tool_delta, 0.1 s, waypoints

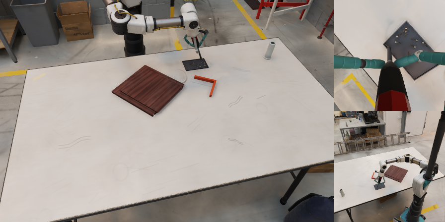R 203 935 1315, 28 94 19, -83 34 -44, 19, tips 0 -14 166, 15 8 166, -13 8 166. Base. Camera 1783, 1 76 66, 100 -1 0

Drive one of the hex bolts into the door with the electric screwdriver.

R499546511557498498486t500511494i483491490m514492491 B500500500
